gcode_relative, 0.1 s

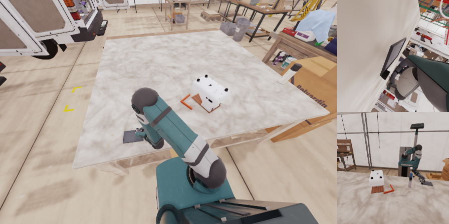R 453 292 34, 93 1 -36, -5 99 -10, 0, tips 18 41 106, 19 53 107, 7 45 62. Base. Camera 13 161 788, 59 -10 -80, -17 -99 0

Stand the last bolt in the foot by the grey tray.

G91 G1 X0.0 Y0.0 Z-2.0 A0.0 B0.0 C0.0 S0.3
